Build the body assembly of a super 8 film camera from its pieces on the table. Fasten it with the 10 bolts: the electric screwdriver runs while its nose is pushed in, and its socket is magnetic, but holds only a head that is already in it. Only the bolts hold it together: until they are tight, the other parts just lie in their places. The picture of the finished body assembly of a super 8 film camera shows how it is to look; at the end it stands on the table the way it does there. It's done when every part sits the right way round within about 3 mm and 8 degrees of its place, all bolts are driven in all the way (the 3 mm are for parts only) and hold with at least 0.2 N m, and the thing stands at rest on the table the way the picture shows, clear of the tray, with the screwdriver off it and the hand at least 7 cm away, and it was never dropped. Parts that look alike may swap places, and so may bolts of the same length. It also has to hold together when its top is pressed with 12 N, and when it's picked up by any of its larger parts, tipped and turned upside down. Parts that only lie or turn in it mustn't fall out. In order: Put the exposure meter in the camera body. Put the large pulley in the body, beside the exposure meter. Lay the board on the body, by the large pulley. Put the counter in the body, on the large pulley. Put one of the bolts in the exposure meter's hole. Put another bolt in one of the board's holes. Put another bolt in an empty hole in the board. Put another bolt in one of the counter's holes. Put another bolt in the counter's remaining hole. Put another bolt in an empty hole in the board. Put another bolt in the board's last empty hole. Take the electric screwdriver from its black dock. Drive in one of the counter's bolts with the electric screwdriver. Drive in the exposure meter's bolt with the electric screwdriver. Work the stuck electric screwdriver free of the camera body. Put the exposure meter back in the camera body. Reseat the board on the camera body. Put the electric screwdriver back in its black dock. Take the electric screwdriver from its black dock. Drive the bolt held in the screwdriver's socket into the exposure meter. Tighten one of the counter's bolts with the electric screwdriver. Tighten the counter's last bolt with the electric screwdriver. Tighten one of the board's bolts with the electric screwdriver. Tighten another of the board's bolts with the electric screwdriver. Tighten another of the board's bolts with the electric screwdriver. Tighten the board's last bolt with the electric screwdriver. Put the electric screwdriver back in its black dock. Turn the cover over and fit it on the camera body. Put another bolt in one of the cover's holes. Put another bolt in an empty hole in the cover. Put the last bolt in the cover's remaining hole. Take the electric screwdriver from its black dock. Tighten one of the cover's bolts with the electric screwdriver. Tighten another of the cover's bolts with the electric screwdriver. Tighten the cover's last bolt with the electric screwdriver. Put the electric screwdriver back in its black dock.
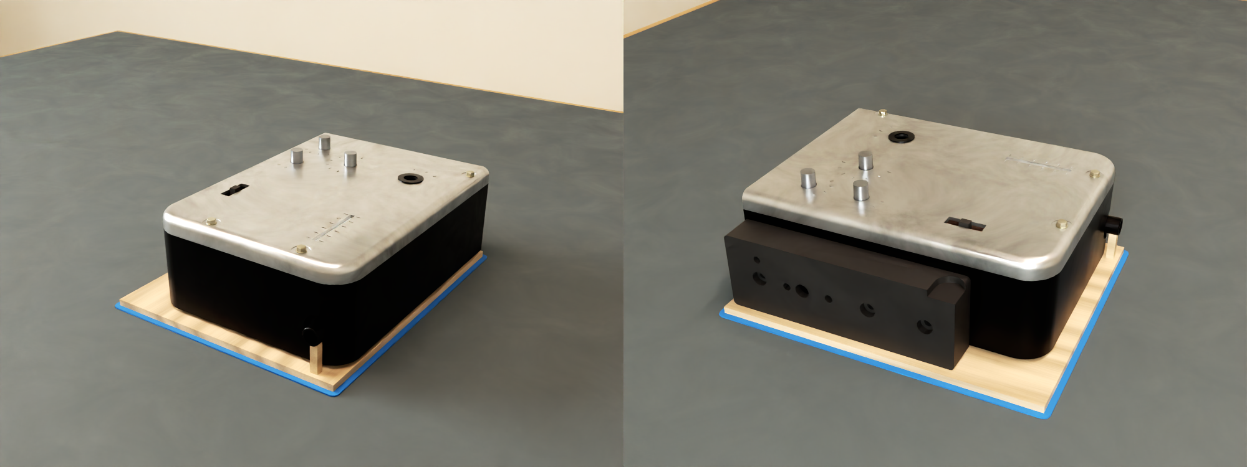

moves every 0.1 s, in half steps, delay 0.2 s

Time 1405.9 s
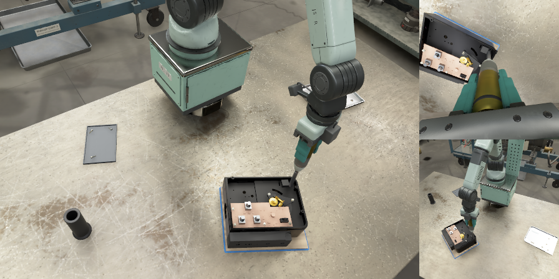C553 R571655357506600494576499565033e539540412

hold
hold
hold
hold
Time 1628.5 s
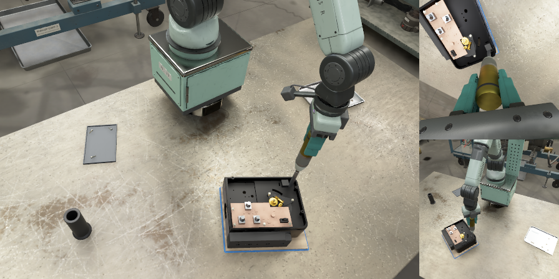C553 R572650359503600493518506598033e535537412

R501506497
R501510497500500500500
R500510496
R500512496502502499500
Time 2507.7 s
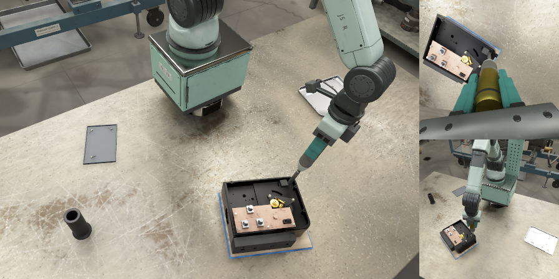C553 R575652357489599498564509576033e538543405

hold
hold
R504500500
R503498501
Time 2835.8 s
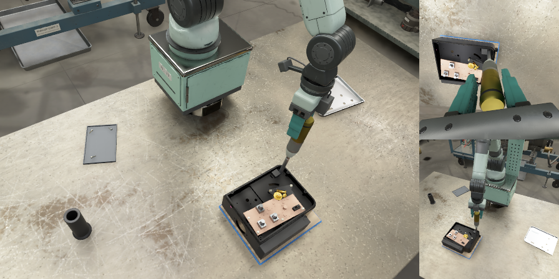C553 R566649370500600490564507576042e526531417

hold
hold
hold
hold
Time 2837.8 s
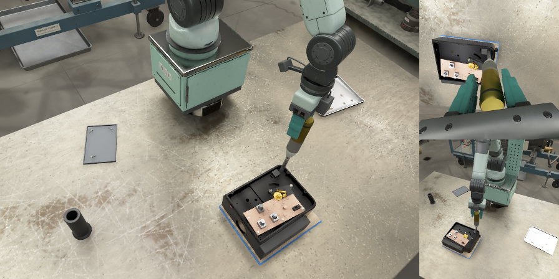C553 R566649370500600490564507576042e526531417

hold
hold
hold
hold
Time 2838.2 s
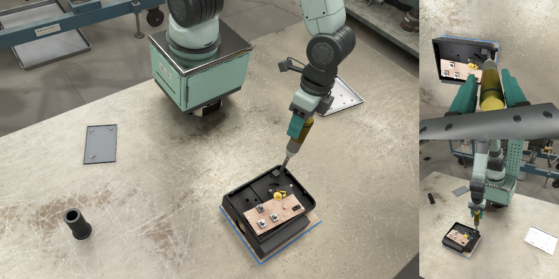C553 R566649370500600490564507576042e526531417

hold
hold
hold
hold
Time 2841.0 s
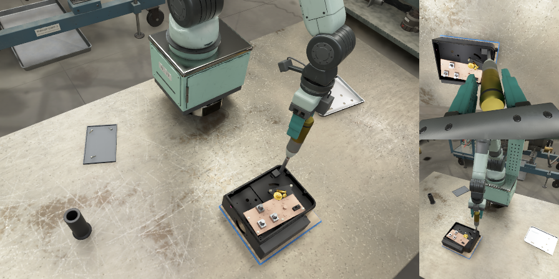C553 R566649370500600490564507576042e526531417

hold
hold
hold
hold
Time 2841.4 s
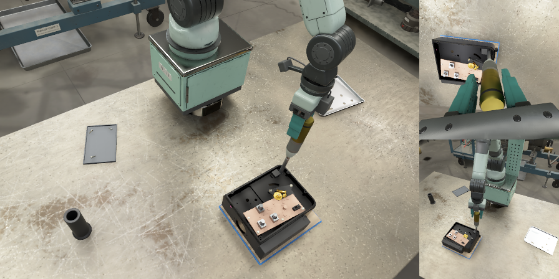C553 R566649370500600490564507576042e526531417

hold
hold
hold
hold
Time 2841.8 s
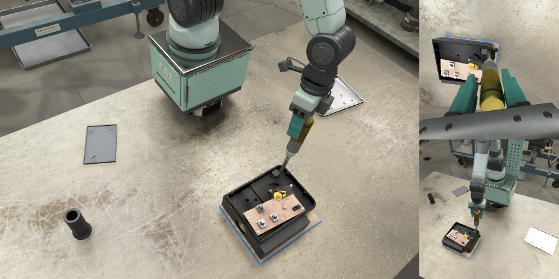C553 R566649370500600490564507576042e526531417

hold
hold
hold
hold
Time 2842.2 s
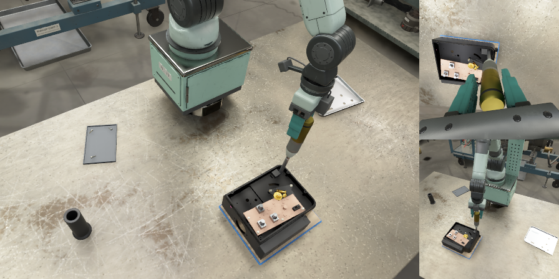C553 R566649370500600490564507576042e526531417

hold
hold
hold
hold
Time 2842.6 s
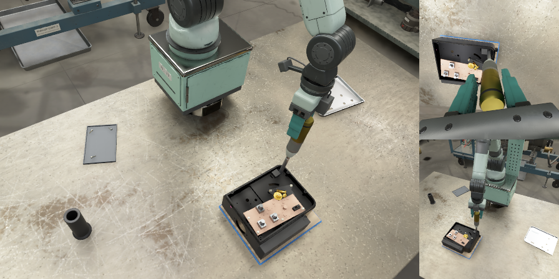C553 R566649370500600490564507576042e526531417

hold
hold
hold
hold
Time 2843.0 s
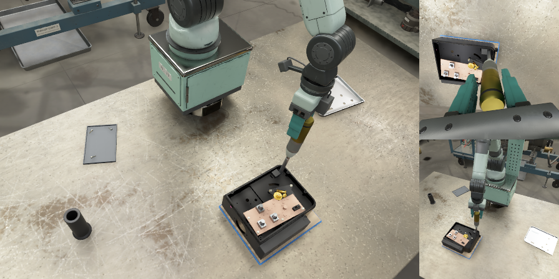C553 R566649370500600490564507576042e526531417

hold
hold
hold
hold
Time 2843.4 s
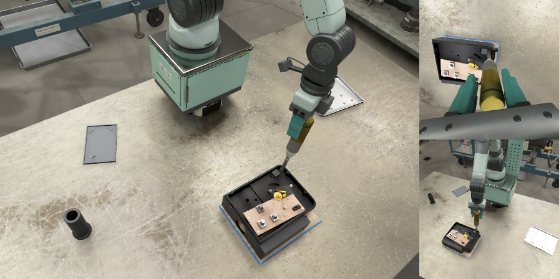C553 R566649370500600490564507576042e526531417

hold
hold
hold
hold
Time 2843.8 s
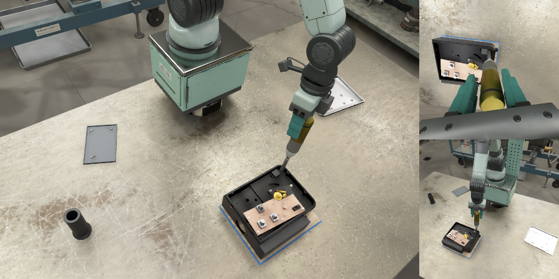C553 R566649370500600490564507576042e526531417

hold
hold
hold
hold
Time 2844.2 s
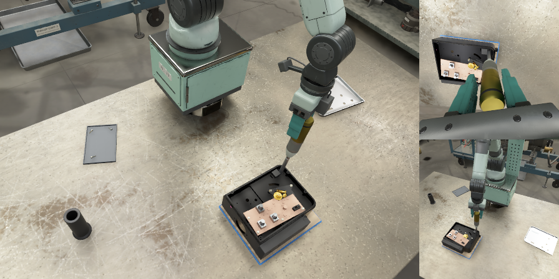C553 R566649370500600490564507576042e526531417

hold
hold
hold
hold
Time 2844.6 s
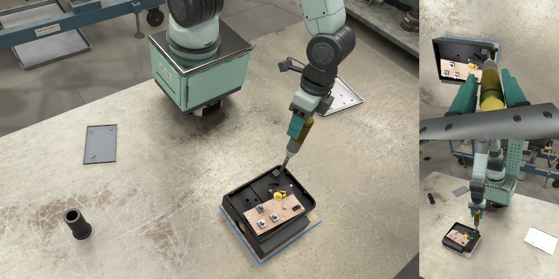C553 R566649370500600490564507576042e526531417

hold
hold
hold
hold
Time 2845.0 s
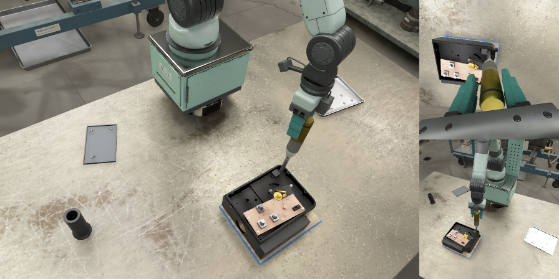C553 R566649370500600490564507576042e526531417

hold
hold
hold
hold
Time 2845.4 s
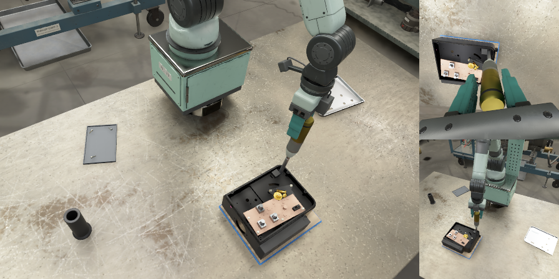C553 R566649370500600490564507576042e526531417

hold
hold
hold
hold
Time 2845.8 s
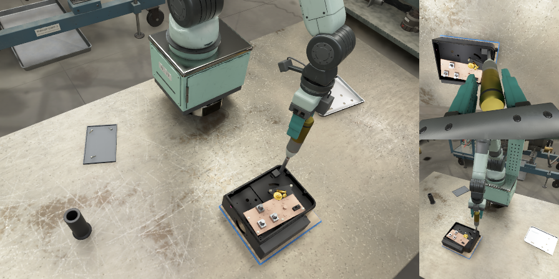C553 R566649370500600490564507576042e526531417

hold
hold
hold
hold
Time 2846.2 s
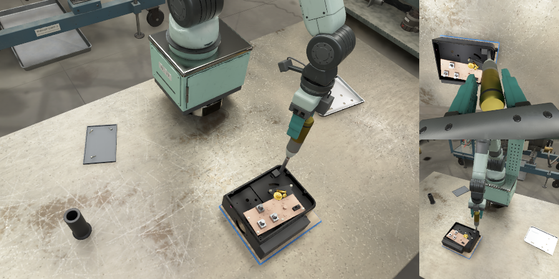C553 R566649370500600490564507576042e526531417

hold
hold
hold
hold
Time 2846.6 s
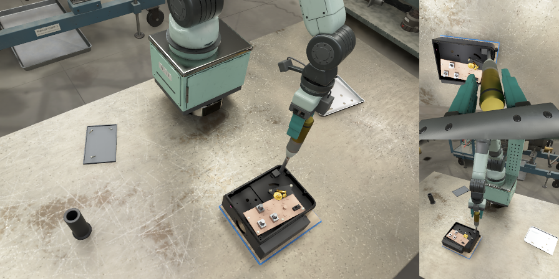C553 R566649370500600490564507576042e526531417

hold
hold
hold
hold
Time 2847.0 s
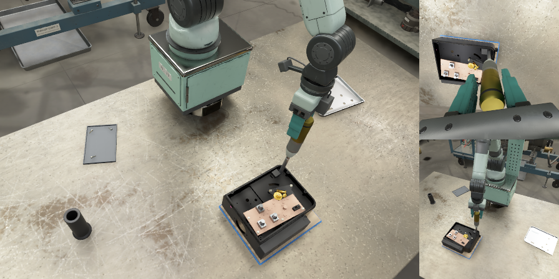C553 R566649370500600490564507576042e526531417

hold
hold
hold
hold
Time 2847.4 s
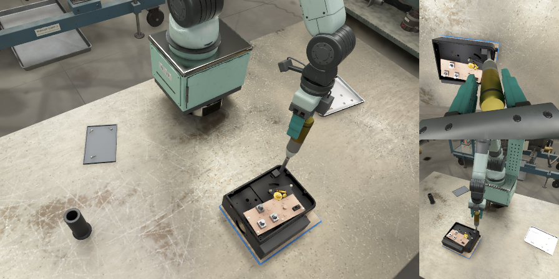C553 R566649370500600490564507576042e526531417

hold
hold
hold
hold
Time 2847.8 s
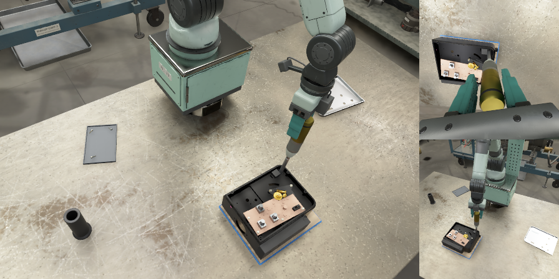C553 R566649370500600490564507576042e526531417

hold
hold
hold
hold
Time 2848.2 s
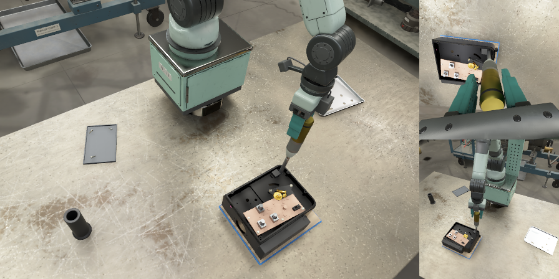C553 R566649370500600490564507576042e526531417

hold
hold
hold
hold
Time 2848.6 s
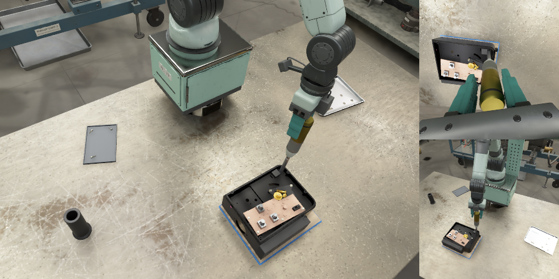C553 R566649370500600490564507576042e526531417

hold
hold
hold
hold
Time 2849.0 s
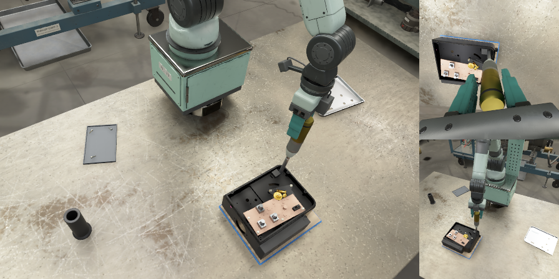C553 R566649370500600490564507576042e526531417

hold
hold
hold
hold
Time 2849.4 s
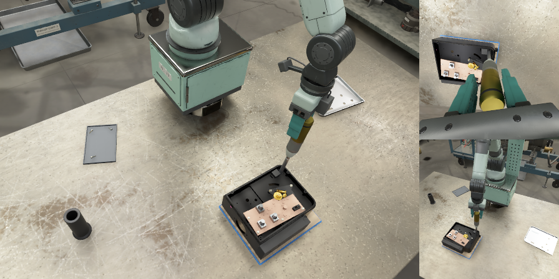C553 R566649370500600490564507576042e526531417

hold
hold
hold
hold
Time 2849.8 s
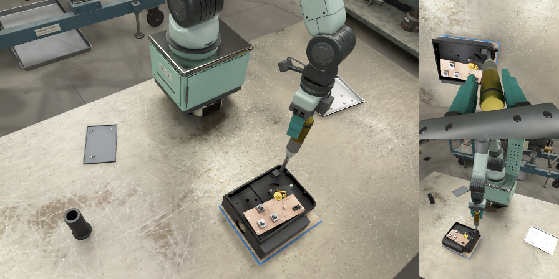C553 R566649370500600490564507576042e526531417

hold
hold
hold
hold
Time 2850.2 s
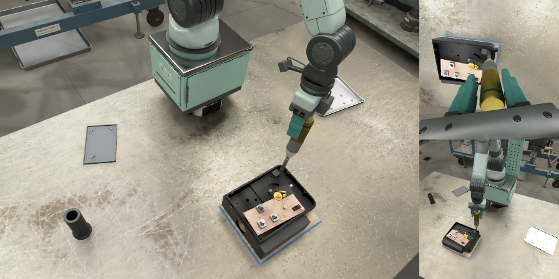C553 R566649370500600490564507576042e526531417

hold
hold
hold
hold
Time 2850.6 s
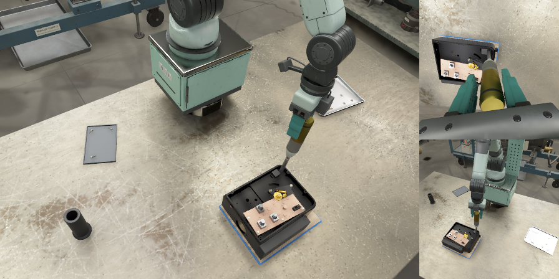C553 R566649370500600490564507576042e526531417

hold
hold
hold
hold
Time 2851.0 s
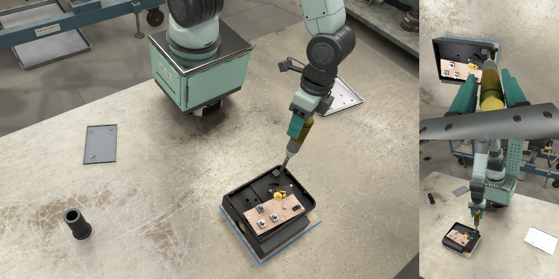C553 R566649370500600490564507576042e526531417

hold
hold
hold
hold
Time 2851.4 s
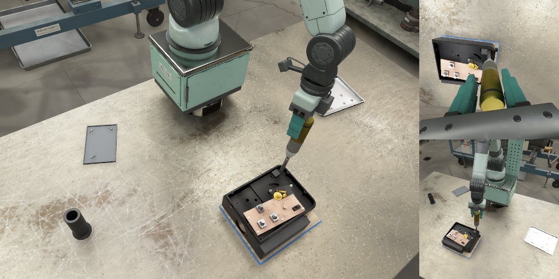C553 R566649370500600490564507576042e526531417

hold
hold
hold
hold
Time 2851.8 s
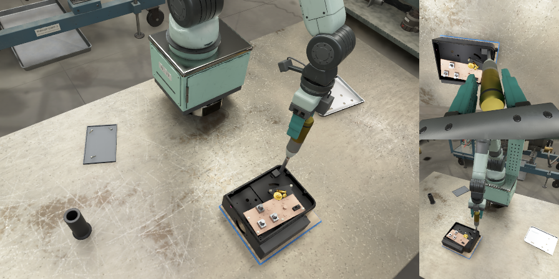C553 R566649370500600490564507576042e526531417

hold
hold
hold
hold
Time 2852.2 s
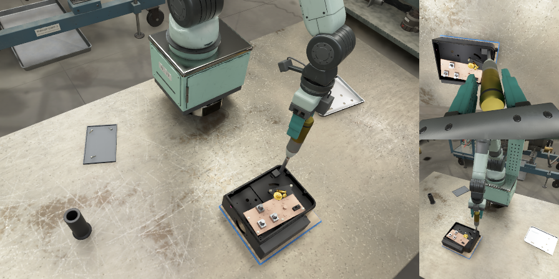C553 R566649370500600490564507576042e526531417

hold
hold
hold
hold
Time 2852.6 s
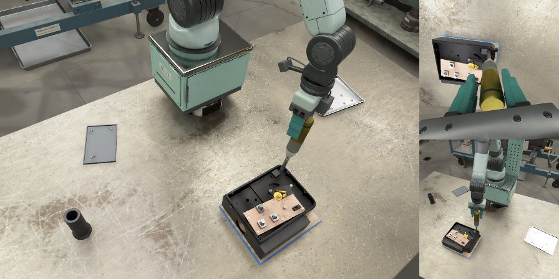C553 R566649370500600490564507576042e526531417

hold
hold
hold
hold
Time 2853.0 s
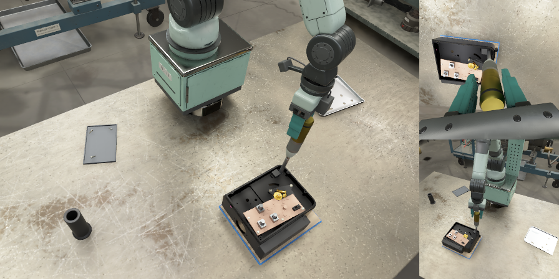C553 R566649370500600490564507576042e526531417

hold
hold
hold
hold
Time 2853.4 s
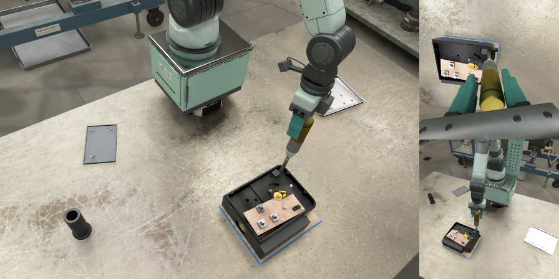C553 R566649370500600490564507576042e526531417

hold
hold
hold
hold
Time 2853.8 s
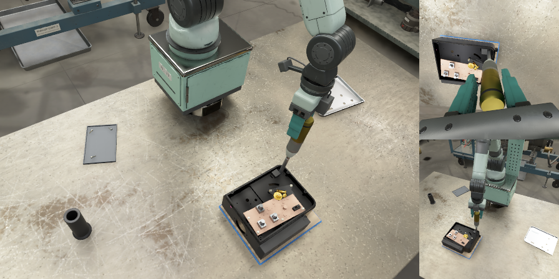C553 R566649370500600490564507576042e526531417

hold
hold
hold
hold
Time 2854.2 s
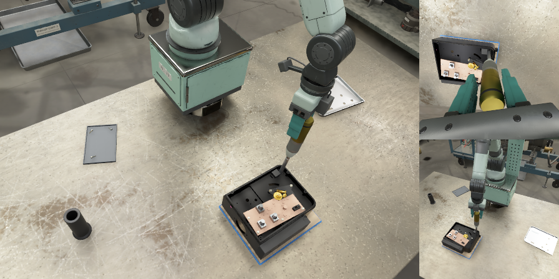C553 R566649370500600490564507576042e526531417

hold
hold
hold
hold
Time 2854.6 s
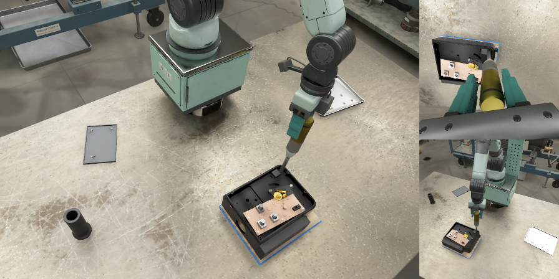C553 R566649370500600490564507576042e526531417

hold
hold
hold
hold
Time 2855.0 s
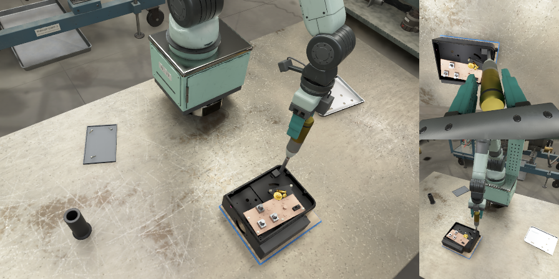C553 R566649370500600490564507576042e526531417

hold
hold
hold
hold
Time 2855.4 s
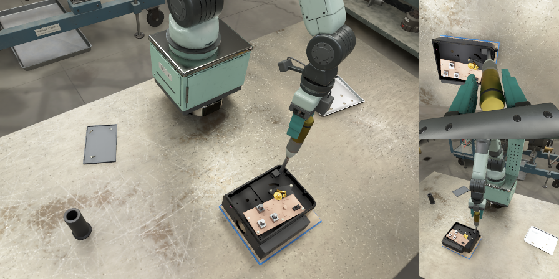C553 R566649370500600490564507576042e526531417

hold
hold
hold
hold
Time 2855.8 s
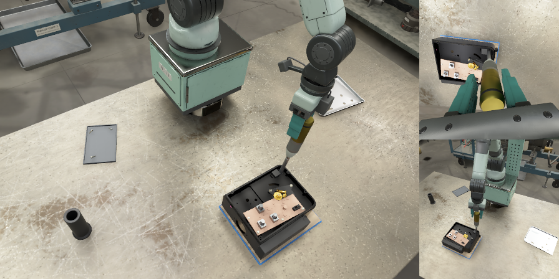C553 R566649370500600490564507576042e526531417

hold
hold
hold
hold
